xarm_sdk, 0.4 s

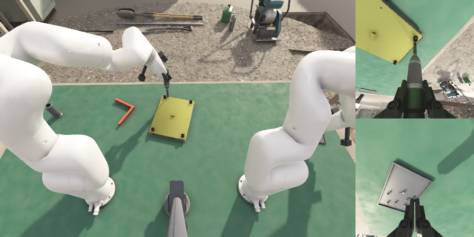R 315 -690 70, 22 6 -97, -25 97 0, 2. L 561 47 194, 19 -42 -89, 91 42 0, 30. Camera -90 -1 795, 55 -1 -84, -2 -100 0
right.set_servo_cartesian([315.1, -690.0, 69.5, 179.8, 12.9, -165.4])
right.set_gripper_position(19)
left.set_servo_cartesian([561.4, 47.4, 193.6, -179.9, 27.6, 114.6])
left.set_gripper_position(285)

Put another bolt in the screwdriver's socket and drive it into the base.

right.set_servo_cartesian([315.1, -690.0, 69.5, 179.8, 12.8, -165.4])
right.set_gripper_position(0)
left.set_servo_cartesian([559.7, 48.1, 188.0, -179.6, 27.2, 114.7])
left.set_gripper_position(3)
